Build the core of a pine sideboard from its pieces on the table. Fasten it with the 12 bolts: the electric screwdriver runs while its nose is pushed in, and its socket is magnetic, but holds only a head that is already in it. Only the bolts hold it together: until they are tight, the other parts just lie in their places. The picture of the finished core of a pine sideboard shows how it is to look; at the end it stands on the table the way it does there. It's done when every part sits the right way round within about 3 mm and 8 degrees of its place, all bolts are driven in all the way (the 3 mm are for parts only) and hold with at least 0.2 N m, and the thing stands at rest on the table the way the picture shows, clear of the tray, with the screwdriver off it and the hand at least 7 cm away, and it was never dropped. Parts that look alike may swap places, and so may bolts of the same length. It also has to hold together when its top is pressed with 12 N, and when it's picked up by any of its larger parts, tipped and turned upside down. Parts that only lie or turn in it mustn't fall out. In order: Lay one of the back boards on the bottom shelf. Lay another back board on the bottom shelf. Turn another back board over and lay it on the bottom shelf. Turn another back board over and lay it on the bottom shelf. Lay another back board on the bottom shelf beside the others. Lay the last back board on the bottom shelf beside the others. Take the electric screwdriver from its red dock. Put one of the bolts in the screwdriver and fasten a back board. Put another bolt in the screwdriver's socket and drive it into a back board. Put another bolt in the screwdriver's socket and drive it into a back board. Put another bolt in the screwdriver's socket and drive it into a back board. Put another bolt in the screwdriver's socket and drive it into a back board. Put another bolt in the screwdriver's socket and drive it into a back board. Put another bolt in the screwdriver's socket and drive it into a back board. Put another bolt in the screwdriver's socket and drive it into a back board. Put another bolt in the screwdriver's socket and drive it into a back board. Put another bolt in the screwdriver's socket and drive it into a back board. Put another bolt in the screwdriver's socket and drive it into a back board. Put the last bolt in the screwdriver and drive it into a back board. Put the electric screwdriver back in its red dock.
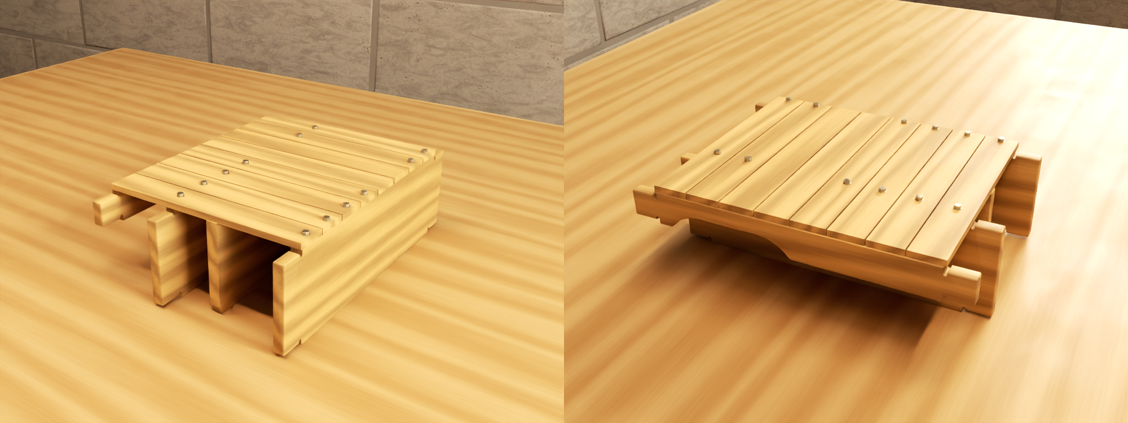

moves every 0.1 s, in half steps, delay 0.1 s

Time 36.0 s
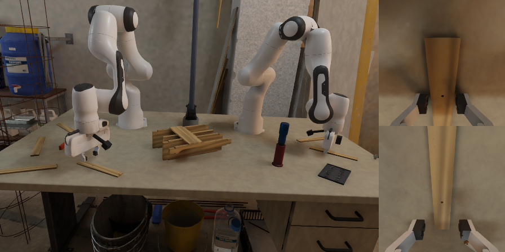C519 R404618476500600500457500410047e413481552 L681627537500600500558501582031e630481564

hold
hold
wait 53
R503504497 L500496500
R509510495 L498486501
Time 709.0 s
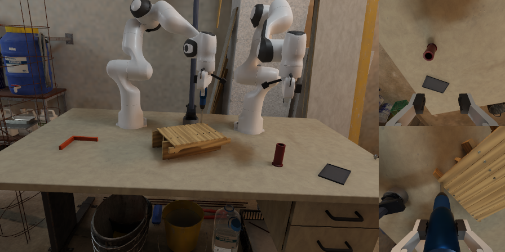C519 R521565557499600501474500403036e438470631 L606559509505600498537500593049e611466622

R498502492506500498500 L485434479490550480500
R494498481513500496500 L479430471485556477503
R489500466523500493500 L469432466483558478500
R487506456531502491500 L462436464480558481503
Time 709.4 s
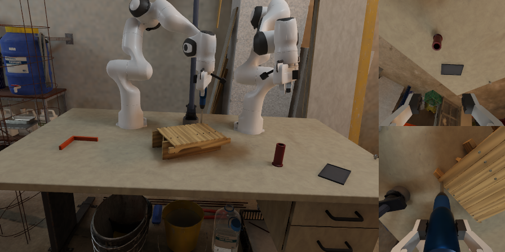C519 R520564553502599511475511404036e438468624 L601544503516597483571500571055e612467627

R485512450534502489500 L453444462478560484500
R486514454534500489500 L446448460477560486503e523506506
R488514462527500492500 L434456464476560489500
R492508473519502494500 L428464470473558494503
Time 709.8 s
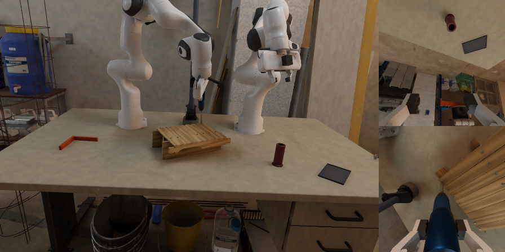C519 R517566544509593535476536410036e435465601 L590533495514591460595500532061e616468628

R495494485510500497500 L421476480472558496500
R500478492 L417488490470560499500
R507462489494494502500 L418504504471560502500
R513456475489488504500 L420518520473560506500
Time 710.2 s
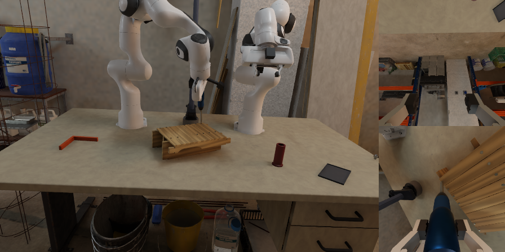C519 R517562541509592537478538410036e435465599 L572530492493580440599500487064e621470627

R524460455483480505500 L428532532474560510500
R533472438478476505500 L438542538474560512500
R539480429477476501500 L448554541476560516500
R539484429477476501500 L457560543478560517500
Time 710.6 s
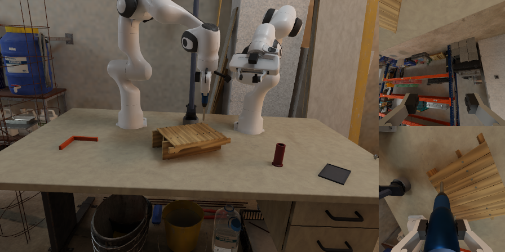C519 R523556529501597523492523403036e433466586 L558538500459566437583500445064e632472622

R538486432477476501500 L469564541481558518500
R536486433479476498500e497524430 L478564536484554522500
R532488442480478498500 L482570531488554522500e646630409
R528492448483482499500 L483574528490554522500
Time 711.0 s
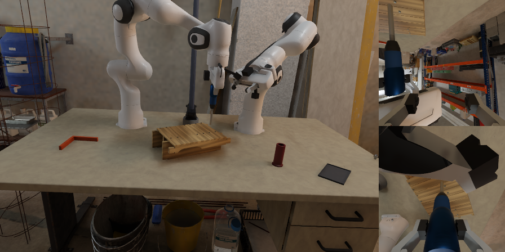C519 R531553515499600507510507401036e432471572 L553551507428550453554499416064e658489603

R522498464487486498500 L485574527492554521500
R513506479493492498500 L490568522496548520500
R506506494498496499500 L495548512498534515500
R501502498 L500530506500522508500
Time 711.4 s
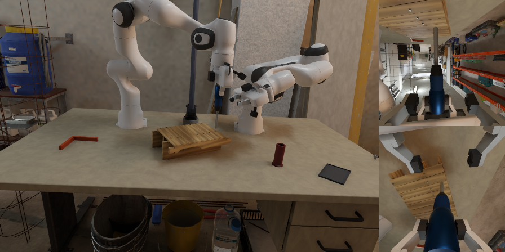C519 R534553510500600500517500402036e433473568 L550564512409535479522500402064e678531597

R499498498500500500500 L501514504501512504500
hold
hold
L501500498
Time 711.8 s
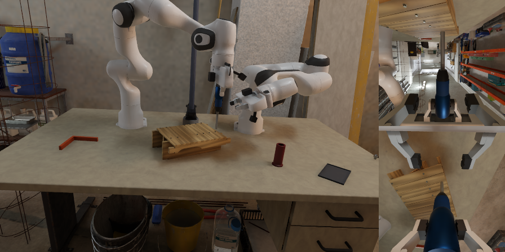C519 R534553509500600500517500402036e433473568 L550566512407534485516500401064e679537598

hold
hold
hold
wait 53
Le498474499
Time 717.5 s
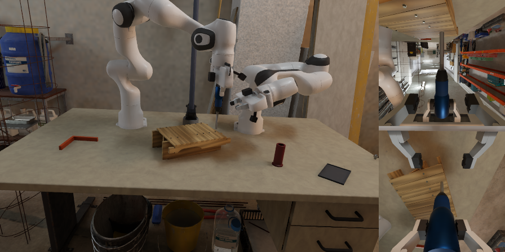C519 R534553509500600500517500402036e433473568 L551566512407534484517500401064e679537598

Le493452496
Le490444495
Le491448497
L500500500e489452497
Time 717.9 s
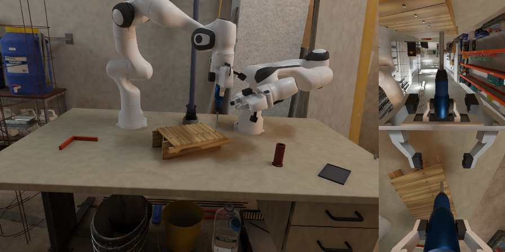C519 R534553509500600500517500402036e433473568 L551566512407534485517501401064e677526597

Le489456497
Le487456498
Le487458498
Le485460498
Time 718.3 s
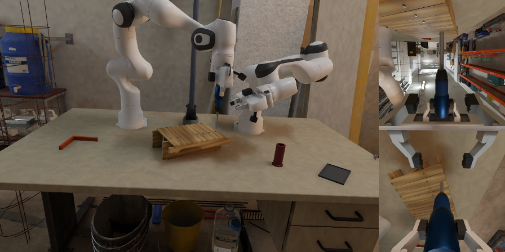C519 R534553509500600500517500402036e433473568 L551566512407533485517500401064e674517596

Le483458499
Le483458499
Le481458500
Le477454499
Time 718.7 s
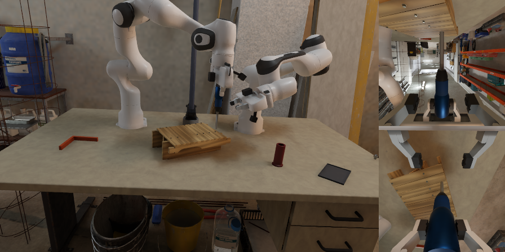C519 R534553509500600500517500402036e433473568 L551566512407533484517500401064e671509596

Le473450500
Le469448501
Le465444502
Le457440505
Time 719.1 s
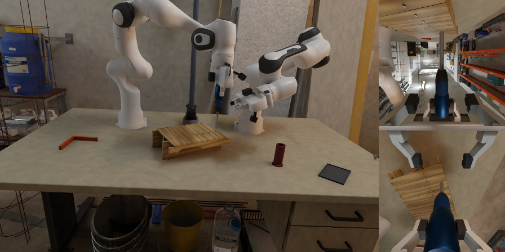C519 R534553509500600500517500402036e433473568 L551566512407534484517500401064e664498596

Le450434507
Le440430508
Le430428511
Le422430513
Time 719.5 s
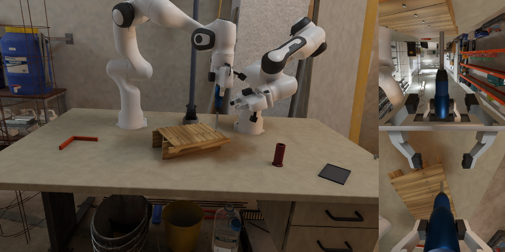C519 R534553509500600500517500402036e433473568 L550566512407534484517500401064e652484597

L501500502500500500500e414434514
Le412440514
Le436462509
hold
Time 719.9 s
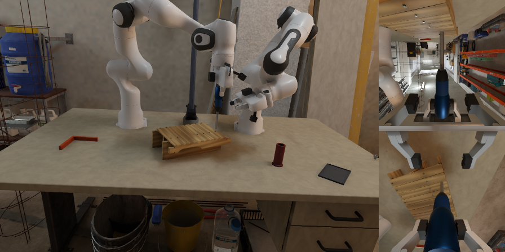C519 R534553509500600500517500402036e433473568 L550566512407534484517500401064e635472600

hold
hold
L500500500
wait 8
L493500498
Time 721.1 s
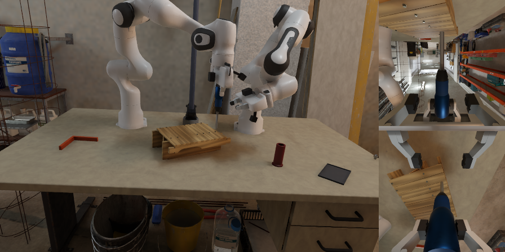C519 R534553509500600500517500402036e433473568 L551566512407534484517500401064e635472600

L484500496
L469498495
L456498493
L451498492
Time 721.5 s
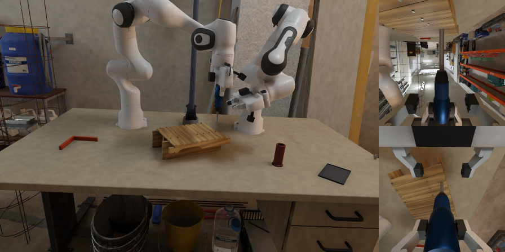C519 R534553509500600500517500402036e433473568 L544566511407534484517500401064e631470595

L456498493
L460500493
L463500495
L470500497
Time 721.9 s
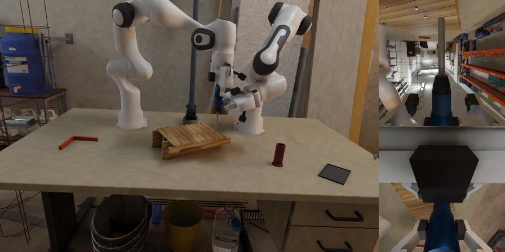C519 R534553509500600500517500402036e433473568 L535566509407534484517501401064e624468590

L478498496
L484500496
L489500497
L493500498
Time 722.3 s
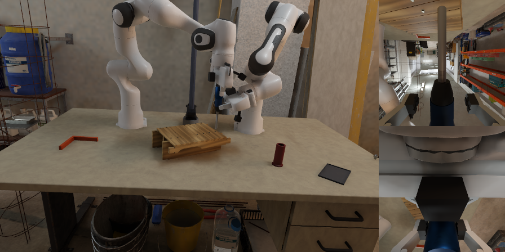C519 R534553509500600500517500402036e433473568 L531566509407534484517500401064e620467589

hold
hold
L500500500500500500460
L500500500500500500460
L500500500500500500460
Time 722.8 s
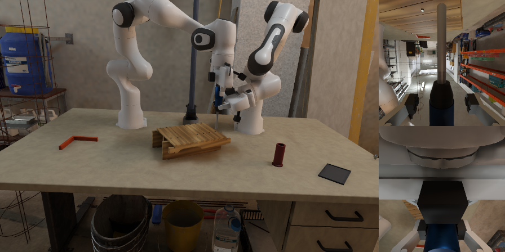C519 R534553509500600500517500402036e433473568 L531566509407534484517500401057e620467588

L500500500500500500460
L500500500500500500465
hold
R500500500
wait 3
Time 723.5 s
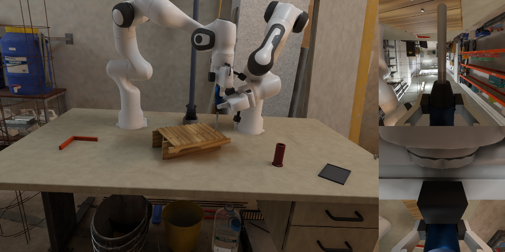C519 R534554509500600500517500402036e433473568 L531566509407534484517500401030e620467588

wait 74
R500500500500500500524
hold
hold
hold
hold
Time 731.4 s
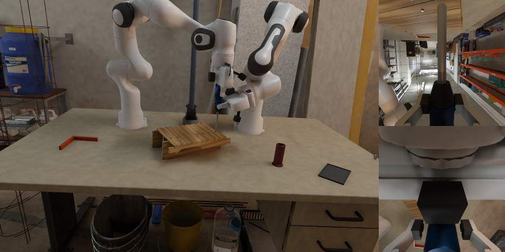C519 R534554509500600500517500402060e433473568 L531566509407534484517500401030e620467588

hold
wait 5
R500490500
R498478501
R500454500
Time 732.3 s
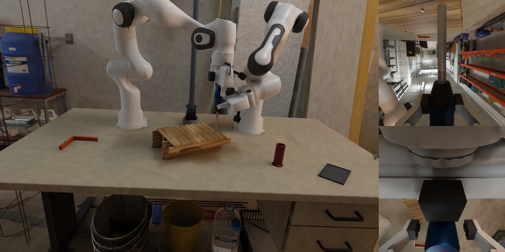C519 R534551509500600500517500402060e433472569 L531566509407534484517500401030e620467588

R498436501500500500503
R475434501500504500500
R444450500500508500495
R416478499500512500500
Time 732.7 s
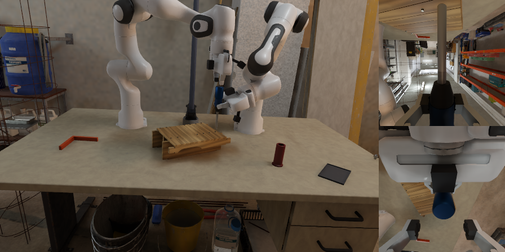C519 R528539509500600500515500401060e432468579 L531566509407534484517501401030e620467588

R402504501501514502493
R393520499501514502500 L508498500500498500500
R391526498500514500500 L518498497500494500500e525506505
R393526499500516500500 L539500492500486500500
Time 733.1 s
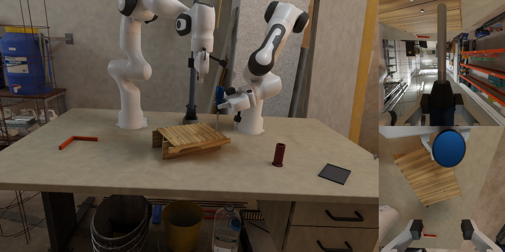C519 R506542509500600500505500400053e435465603 L533566508407533482519500402030e622468589

R393526499500516500495 L559502488500478500500
R394526501500516500500 L579502484500470500500
R394528501501516502500 L590500481500466500500e557518543
R396530502501514502500 L598500478500464500500
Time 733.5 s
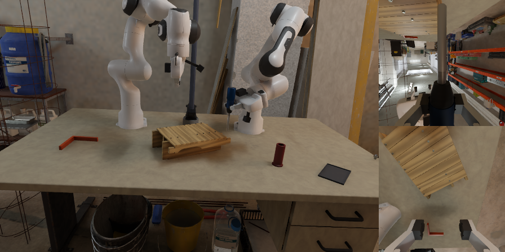C519 R483548509501600500493500400048e436466615 L549566505413533463539500408030e632471596

R398530502499514502500e506508534 L600502480502464499500e540518550
R396532501499514502500 L599500480502464499500
R398532500501514502503 L599500480500464500500e523514547
R396534501501516502500 L599500480500462500500
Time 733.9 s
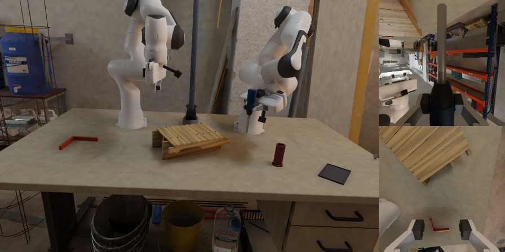C519 R461555509500600500483500402048e436467621 L570566501426533442562501421030e639474607

R398532500501516502500e506502505 L601500482500462500500e507506542
R397532498501516502495 L601500482500464500500
R399536499500514500500 L601502482500464500500e492498528
R400540501500514500500 L591506483499466498500
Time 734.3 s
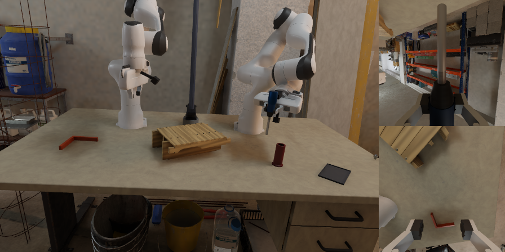C519 R439562509500600500472500404050e437466620 L592567497444533424581501441030e639475615

R398542502501514502506 L577510485500472500500e482490503
R400546501501514502500 L551514489500480500500
R404548500499516502500 L527516494500486500500
R416550499499514502500 L510512497
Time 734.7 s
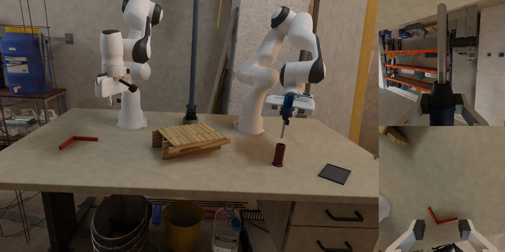C519 R417572509500600500461500408046e434465613 L604570494458533416590501455030e635472613

R430548498501512502500
R452540500501508502500 L500500500
R475530499500506500500
R491516499
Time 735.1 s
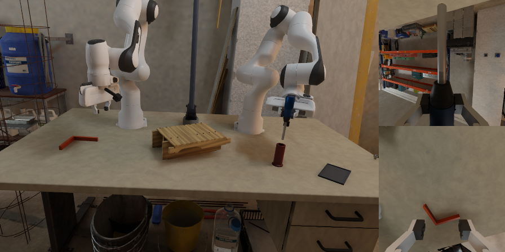C519 R407580509500600500455500411046e429463605 L604570494458533415590501456030e634472613

R498506499
hold
hold
hold
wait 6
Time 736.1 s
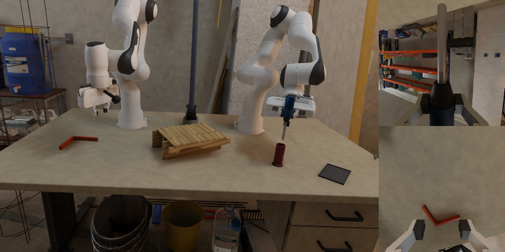C519 R406581509500600500455500411046e429463604 L604570494458533415590501456030e634472613

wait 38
L500506500
L500518500e497496482
L498536501
L498552501
L500562500e449480422
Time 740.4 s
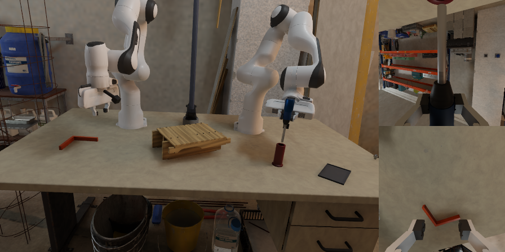C519 R406581509500600500455500411046e429463604 L604576494458533415590501456030e630469604

L501564502
L501556502e426488414
R500502500500500500500 L502540499e479502444
R500500500 L504534499
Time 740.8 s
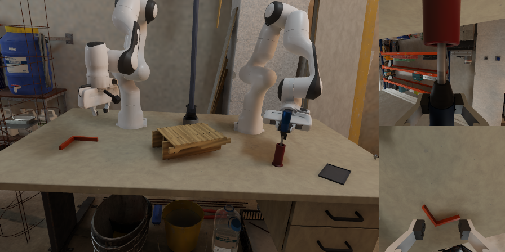C519 R406581509500600500455500411046e429463604 L604588494458533415590501456030e619467588

L500534500
L500532500e555526483
L500528500
L501522502
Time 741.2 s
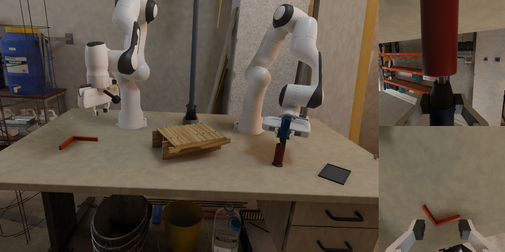C519 R406581509500600500455500411046e429463604 L604595494458533415590500456030e632473584

L501516502
L500512500
L500508500
L502506501
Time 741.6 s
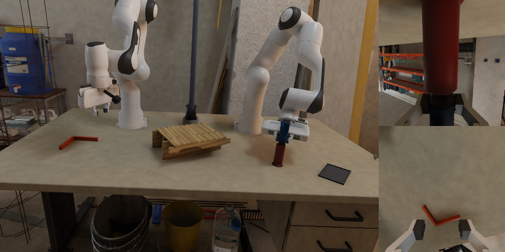C519 R406581509500600500455500411046e429463604 L604599494458533415590501456030e637476583

L504504501
L504504501
L504504501500498500534
hold
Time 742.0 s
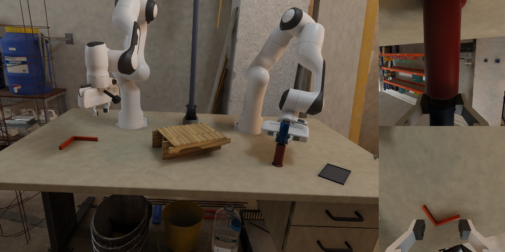C519 R406581509500600500455500411046e429463604 L603599494458533415590501456030e638477583

hold
hold
hold
hold
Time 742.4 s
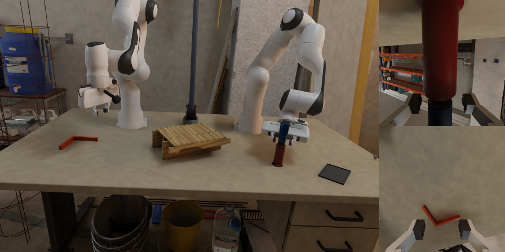C519 R406581509500600500455500411046e429463604 L604600494459533415590501457064e638477583

hold
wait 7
L504500507
L507498517
L516492533e468476518
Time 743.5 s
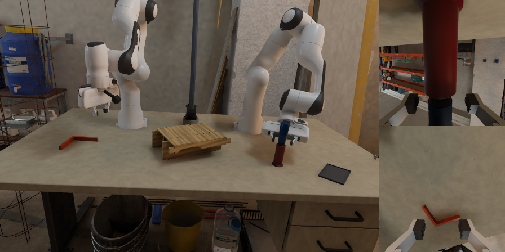C519 R406581509500600500455500411046e429463604 L605600496459533415590501457064e637476584

L524484545
L525474549
L522470545
L519468542e303464479
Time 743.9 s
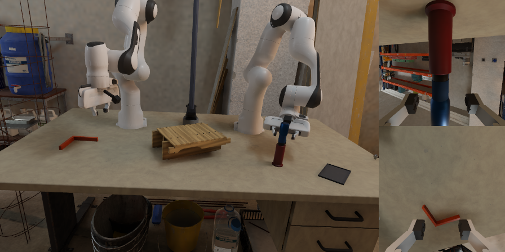C519 R406581509500600500455500411046e429463604 L610595506459533415590501457064e618467588

L517460537e268490473
L513452528499502498500
R500500500 L507458517e384514517
L502472508
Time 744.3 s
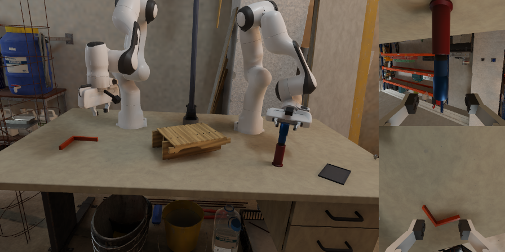C519 R406581509500600500455500411046e429463604 L613587512459535416590501456064e577467586

hold
hold
hold
L500498500498500501500
